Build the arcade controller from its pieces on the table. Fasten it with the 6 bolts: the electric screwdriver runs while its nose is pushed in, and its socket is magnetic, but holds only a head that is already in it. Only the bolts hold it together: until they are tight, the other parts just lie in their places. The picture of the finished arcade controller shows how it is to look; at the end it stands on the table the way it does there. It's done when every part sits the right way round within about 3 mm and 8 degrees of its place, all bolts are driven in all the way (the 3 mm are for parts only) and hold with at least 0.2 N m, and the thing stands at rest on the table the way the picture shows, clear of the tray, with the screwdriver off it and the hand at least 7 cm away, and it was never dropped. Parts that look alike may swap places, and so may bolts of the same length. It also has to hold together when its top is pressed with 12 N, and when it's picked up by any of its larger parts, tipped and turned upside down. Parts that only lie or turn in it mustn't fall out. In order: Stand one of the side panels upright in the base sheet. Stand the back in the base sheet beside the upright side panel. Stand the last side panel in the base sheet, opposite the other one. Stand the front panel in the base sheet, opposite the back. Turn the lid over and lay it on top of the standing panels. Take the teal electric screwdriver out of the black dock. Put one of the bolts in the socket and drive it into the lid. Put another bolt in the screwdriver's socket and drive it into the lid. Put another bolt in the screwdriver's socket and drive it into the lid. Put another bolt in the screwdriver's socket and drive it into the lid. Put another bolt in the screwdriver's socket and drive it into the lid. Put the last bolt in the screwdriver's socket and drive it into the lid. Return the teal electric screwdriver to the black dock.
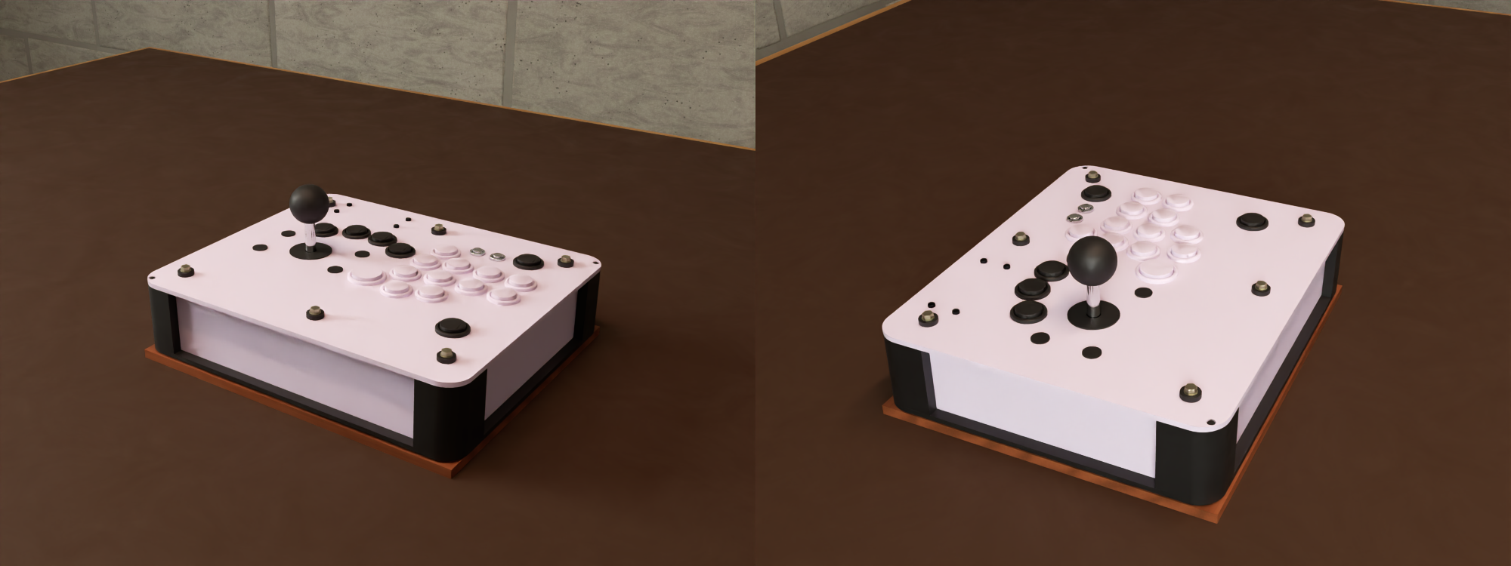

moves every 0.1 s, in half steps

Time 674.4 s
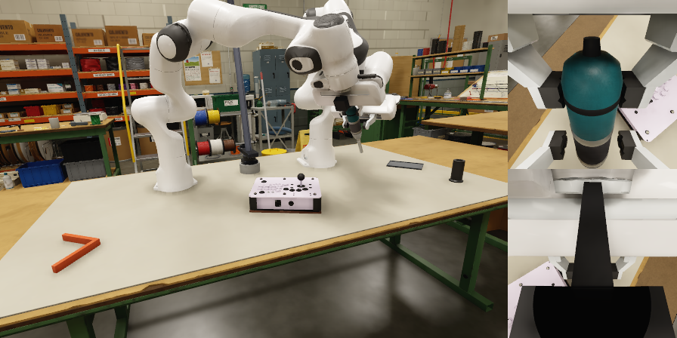C517 R573526468537582544575502434033e447463497 L577538473453571447425499566050e583439593

hold
hold
L499498498498500501460
L499500498498500501460
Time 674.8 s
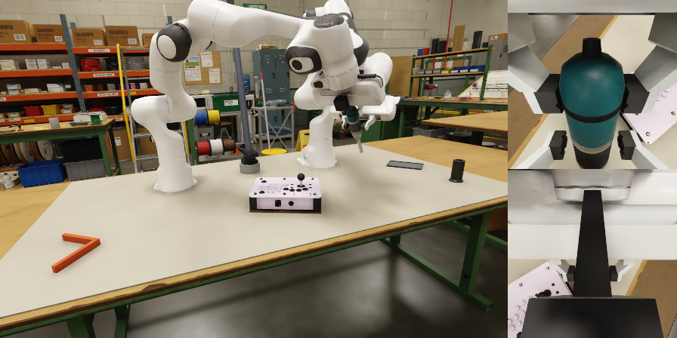C517 R573526468537582544575502434033e447463497 L577539472453570447425500566050e583439592

L500500500500500500460
L500500500500500500460
L500500500500500500467
R500500500
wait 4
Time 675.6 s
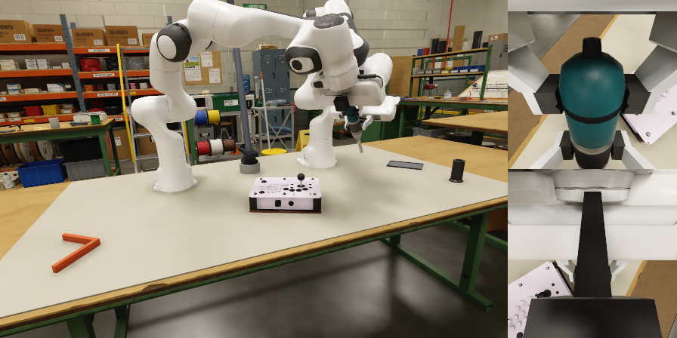C517 R573526468537582544575501434033e447463497 L577539472453570447425499566033e583439592

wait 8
R500500500500500500523
hold
hold
hold
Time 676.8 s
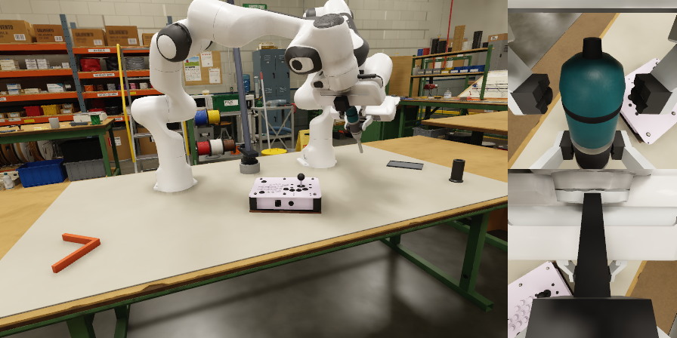C517 R573526468537582544575501434052e447463497 L577539472453570447425499566033e583439592

R499498498
R497492495
R494484492
R485468483
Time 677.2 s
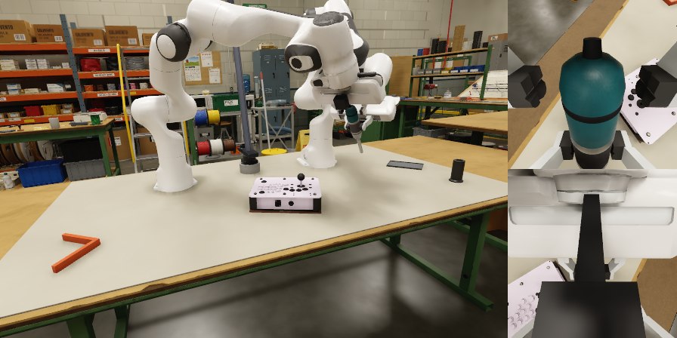C517 R572525467537582544575502434056e447463497 L577539472453570447425500566033e583439592

R477452476
R472440467
R472436467 L503498501
R475444468 L511498504500496500500
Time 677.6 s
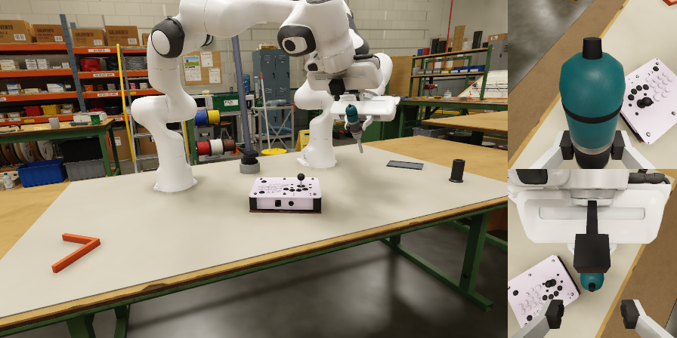C517 R567513461537582544575501434056e443460498 L577539472453570447425500566033e583439592

R481458476 L525498510498494501500
R487474487 L547500519494488501500
R491482491 L569500526491482500500
R496492497 L585500532489478501500
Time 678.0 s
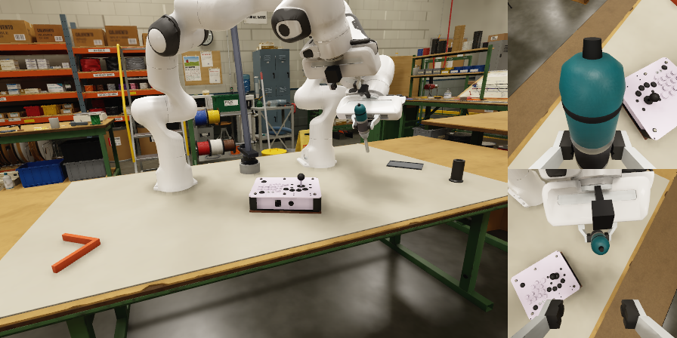C517 R564506457537582544575501434056e442459498 L586539476458568440419502559033e584439596

L593500534489476501500
L600504535489474501500
L600504535489474501500
L599502534487474502500
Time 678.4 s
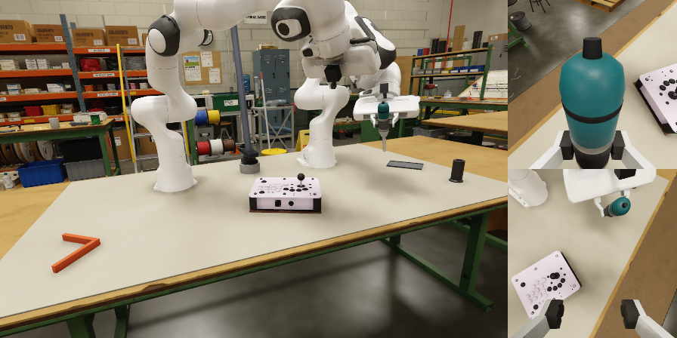C517 R564506457537582544575501434056e442459498 L604540482468563429411505545033e587439601

L597500534487476502500
L598502536487476502500
L600502535487474500500
L599504538487474500500
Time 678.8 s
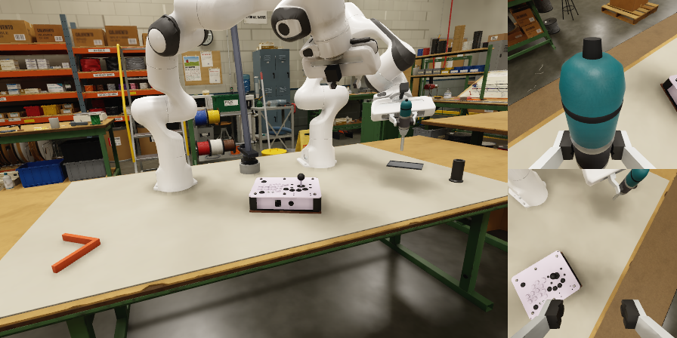C517 R564506457537582544575501434056e442459498 L628540491483554417404509525033e588439604

L598504536486476503500
L600506535486476503500
L600506535486476503500
L601502537484476504500
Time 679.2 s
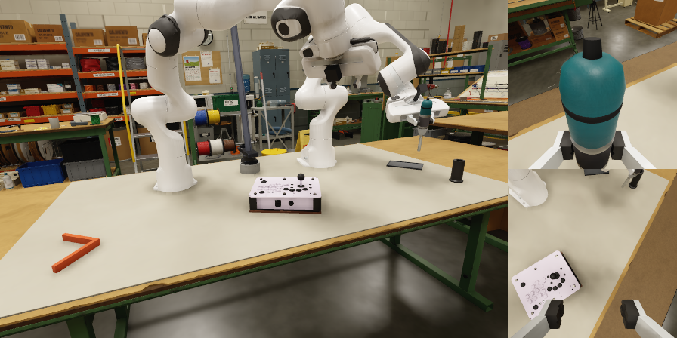C517 R564506457537582544575501434056e442459498 L649542498498545411401509507033e590440600

L601500537484478504500
L598502536483478502500
L596502535483476502500
L596502535481476503500
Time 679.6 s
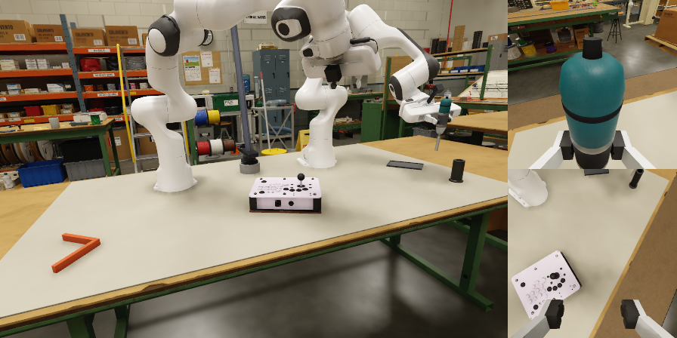C517 R564506457537582544575501434056e442459498 L670542506512533406401506490033e594440593

L596502535481478503500
L596502535483478502500
L590502534484480504500
L571510527487484502500e524520441
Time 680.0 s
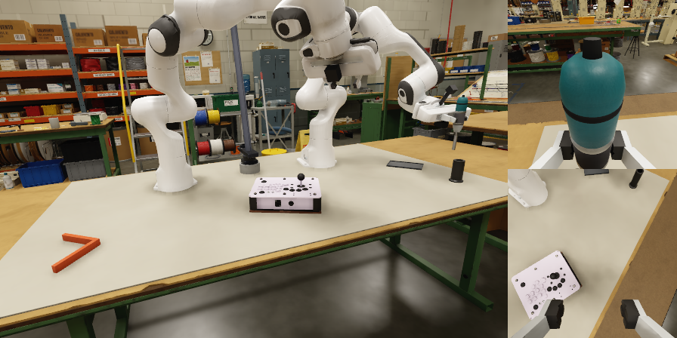C517 R564506457537582544575501434056e442459498 L691543513526522406403501474033e600443581

L547522519491488500500
L521524505
L505520502498498501500
L497510499
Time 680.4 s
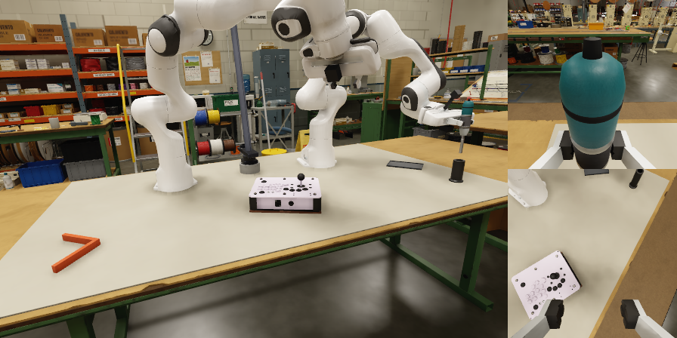C517 R564506457537582544575501434056e442459498 L697547516531518407405500469033e604447572

hold
hold
L499498498
hold
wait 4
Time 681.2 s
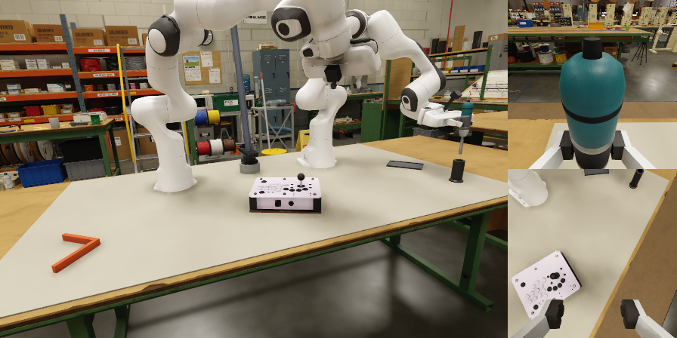C517 R564506457537582544575501434056e442459498 L697548516531518407405500469033e604447572

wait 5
L500506500
L499516498
L499530498
L501540497497500499500
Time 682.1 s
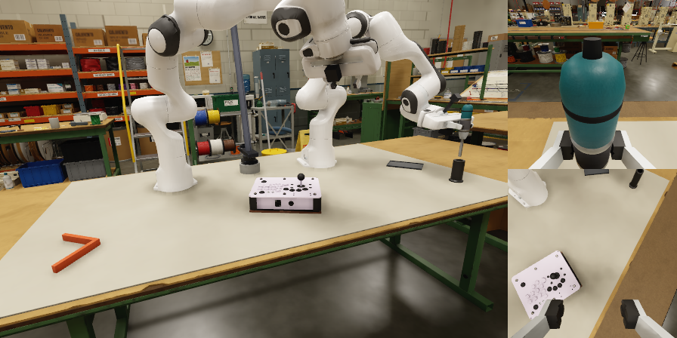C517 R564506457537582544575501434056e442459498 L697551516531519407405500469033e606449569

L500548500
L500550500
L498552501
L498552501
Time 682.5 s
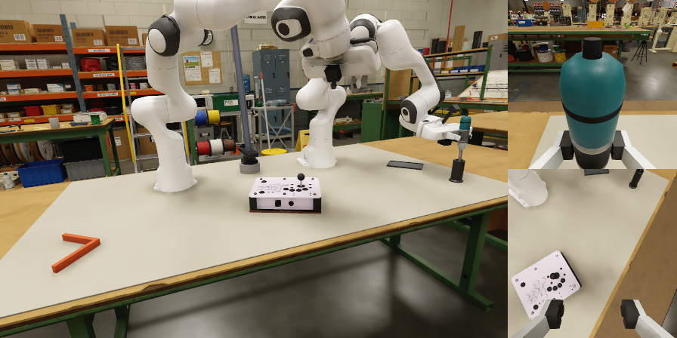C517 R564506457537582544575501434056e442459498 L697562515530517406405500469033e611456560

L498548501
L500542500
L500532500
L500520500
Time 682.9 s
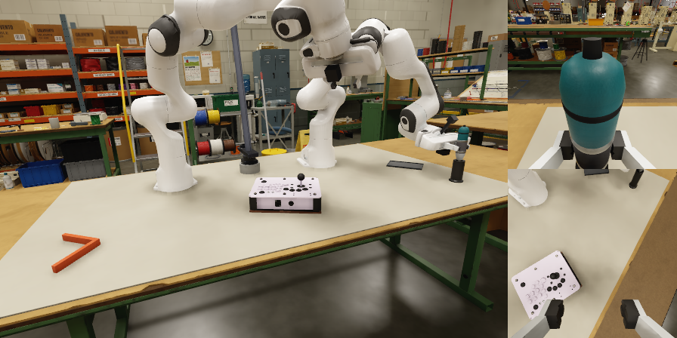C517 R564506457537582544575501434056e442459498 L696571515530517406405500469033e615462554

L501512502
L501510502500498500523
L500508500
hold
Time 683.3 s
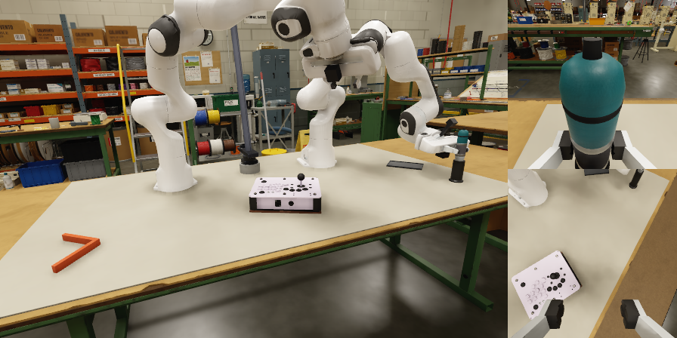C517 R564506457537582544575501434056e442459498 L697573515531517407405500468042e616464553

hold
L498500501
hold
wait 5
L499500503
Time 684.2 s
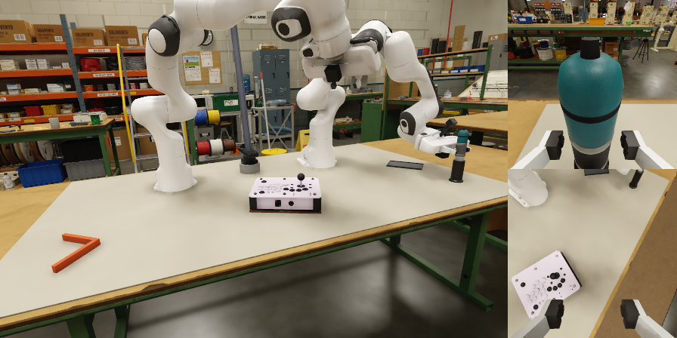C517 R564506457537582544575501434056e442459498 L696573515531517407405500468056e616464553

L498498510
L495496521
L487492538
L483486551
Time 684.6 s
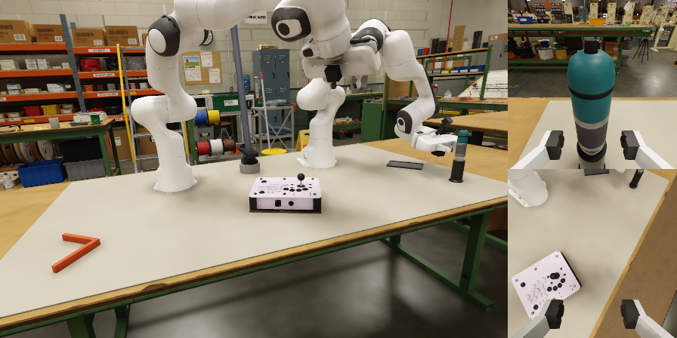C517 R564506457537582544575502434056e442459498 L694572522532517407405500468056e616462555

L484472557
L485464552
L488462544
L488470530
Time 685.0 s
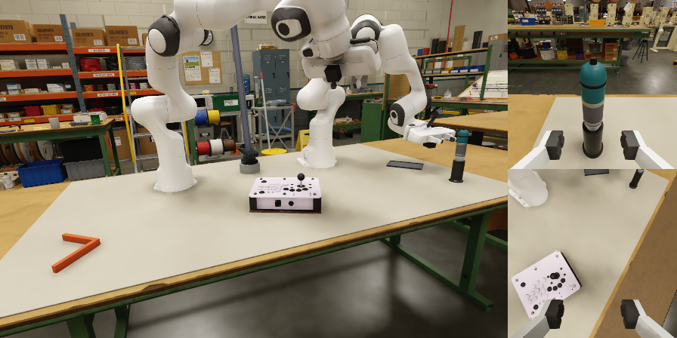C517 R564506457537582544575502434056e442459498 L691565532532517407405500468056e614455563

L492478520500502500500
L494488510
L497494504
hold
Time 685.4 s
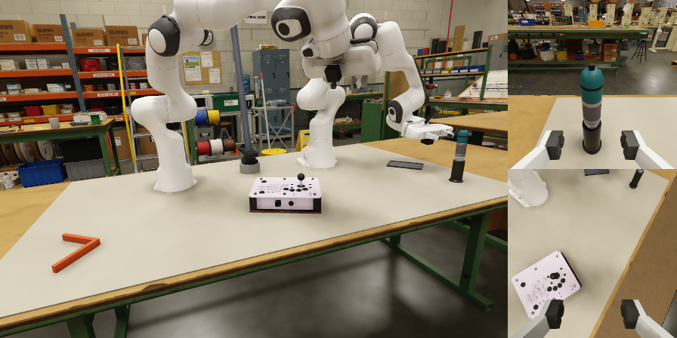C517 R564506457537582544575502434056e442459498 L690563534531517406405500469056e612452567

hold
hold
L500500500
hold
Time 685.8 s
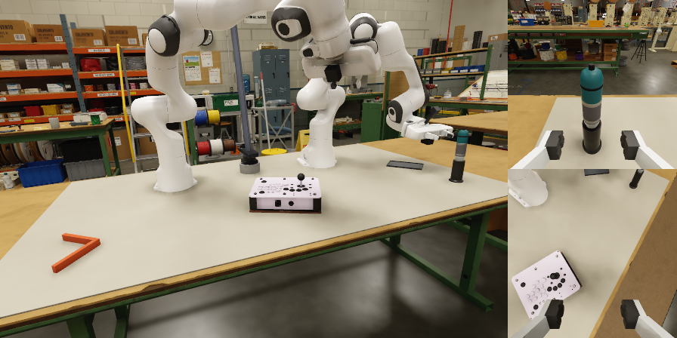C517 R564506457537582544575501434056e442459498 L690563534531517406405500469056e612453567

hold
hold
hold
hold
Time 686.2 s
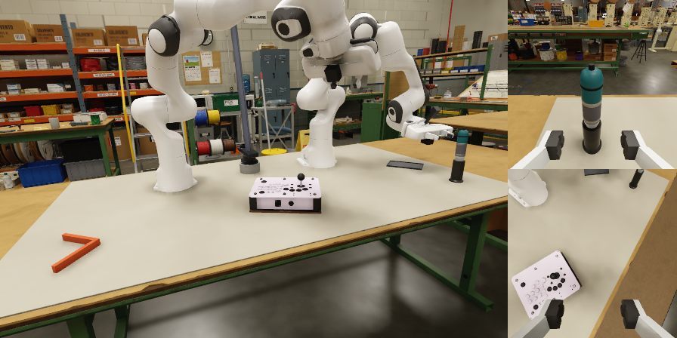C517 R564506457537582544575501434056e442459498 L690563534531517406405500469056e612453567

done
